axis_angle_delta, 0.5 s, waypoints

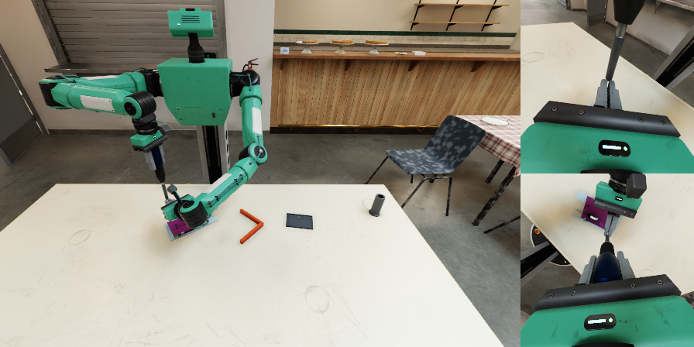R 585 -56 1062, 2 3 -100, 94 -33 1, 37. L 596 -46 889, -66 -67 -34, -71 70 -1, 3. Base. Camera 1297 309 1510, -83 0 -56, -1 100 1

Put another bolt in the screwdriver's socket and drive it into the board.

right position: 0.3 -0.1 0.0; rotation: 0.00 0.01 1.00 39.3; gripper: 0.0
left position: 0.0 0.1 0.0; rotation: -0.78 0.57 0.27 0.2; gripper: 0.0
base: 0.0 0.0 0.0
